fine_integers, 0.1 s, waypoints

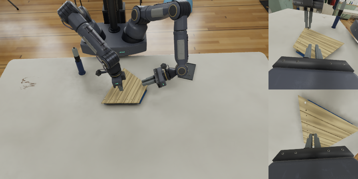R 534 69 103, -1 15 -99, -100 -9 0, 6. L 487 202 89, 9 -93 -36, -99 -10 2, 12. Base. Camera 1290 173 1011, -63 -2 -77, 1 100 -4
53375,6938,10276,-22431,20488,1640,587,48717,20205,8893,15683,-13920,10529,1221,0,0,0

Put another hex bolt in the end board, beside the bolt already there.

54863,3455,9600,-22482,20431,1604,2,45927,24229,8992,17185,-14957,8973,1221,-37,24,-4
